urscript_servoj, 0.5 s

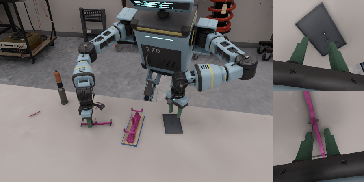R joints 102 27 -92 60 -97 76 -82, 630 -233 16, 1 1 -100, 90 43 2, 24. L joints 115 45 -101 113 85 -79 -138, 459 200 102, 0 0 -100, -43 -90 0, 42. Torso joints 408. Base. Camera 1295 331 861, -74 -31 -60, -39 92 0
servoj([1.7782, 0.4695, -1.6015, 1.0422, -1.6957, 1.3183, -1.4235]) # right
rq_move(199) # right
servoj([2.0126, 0.7928, -1.7607, 1.9680, 1.4763, -1.3861, -2.4001]) # left
rq_move(158) # left
set_torso([0.408])
set_base([0.000, 0.000, 0.0000])

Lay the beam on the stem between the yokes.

servoj([1.7782, 0.4695, -1.6016, 1.0414, -1.6951, 1.3183, -1.4329]) # right
rq_move(255) # right
